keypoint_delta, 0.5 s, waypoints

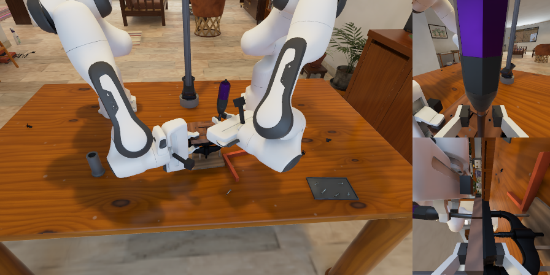R -31 537 645, 88 0 47, 0 100 0, 34. L 54 463 680, -66 -2 75, 75 6 66, 30. Camera 669, 1 63 78, 100 -1 0

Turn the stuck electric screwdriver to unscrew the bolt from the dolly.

R501500500500532500500467500 L472499482534503511573505559
